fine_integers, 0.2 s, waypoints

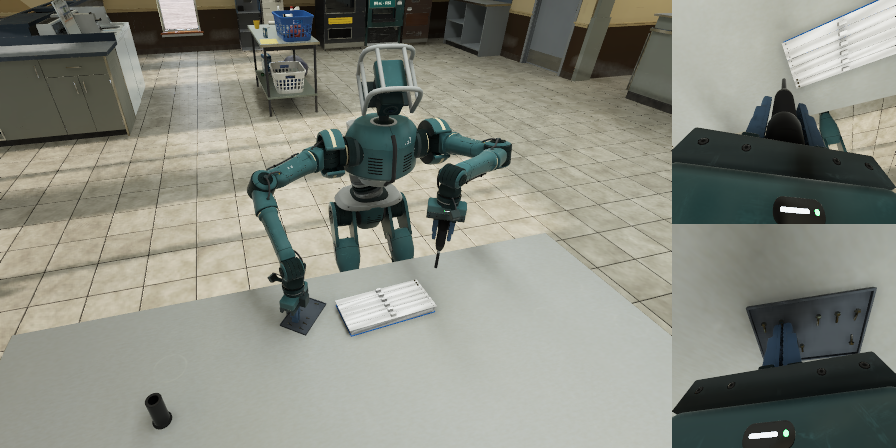R 480 -452 15, 0 0 -100, -80 60 0, 2. L 500 21 264, 0 0 -100, -50 -87 0, 35. Base. Camera 1366 -572 999, -79 23 -57, 28 96 0
48008,-45153,1505,14089,-28062,25,176,50030,2090,26426,-30316,8147,12,3463,0,0,0

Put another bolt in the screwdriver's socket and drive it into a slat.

48008,-45153,1906,14096,-28059,26,3,50032,2072,26515,-30310,8148,38,0,-11,-22,2
